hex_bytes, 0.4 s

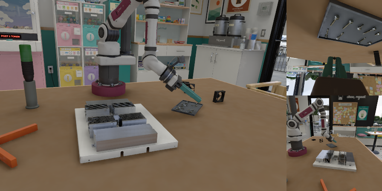R 231 238 749, 82 56 -12, 18 -5 98, 6. Camera 298, 2 30 95, 100 -5 0

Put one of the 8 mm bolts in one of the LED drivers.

9EE6FC4F55D0BEF690FF3
